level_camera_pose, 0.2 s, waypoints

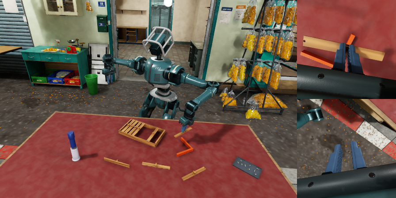R -322 591 1435, 0 100 0, -73 0 -69, 20. L 269 756 988, -13 99 11, 78 3 63, 7. Base. Camera 1625, 1 47 88, 100 -3 0
R420648609500600500427500431020 L567689497487599511578503563007 B500500500

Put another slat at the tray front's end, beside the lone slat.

L567689497487599510578504563000 B500501446
